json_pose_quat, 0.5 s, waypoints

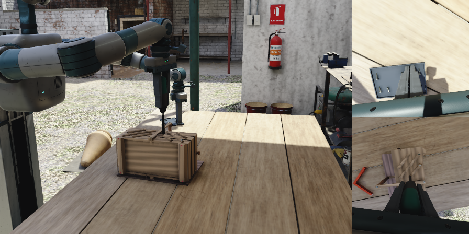R 621 -85 1039, 1 1 -100, -34 -94 -1, 32. L 521 600 775, 0 0 -100, 59 -81 0, 2. Base. Camera 962 -1292 1329, -23 94 -26, 97 23 -2
{"right": {"position": [0.621, -0.085, 1.039], "rotation": [0.003, -0.985, 0.175, -0.002], "gripper": 0.032}, "left": {"position": [0.521, 0.600, 0.775], "rotation": [0.002, -0.950, -0.311, 0.001], "gripper": 0.002}, "base": [0.000, 0.000, 0.000]}

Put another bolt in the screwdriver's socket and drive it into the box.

{"right": {"position": [0.621, -0.085, 1.034], "rotation": [0.000, -0.984, 0.180, -0.002], "gripper": 0.023}, "left": {"position": [0.520, 0.599, 0.782], "rotation": [0.003, -0.950, -0.311, 0.001], "gripper": 0.000}}
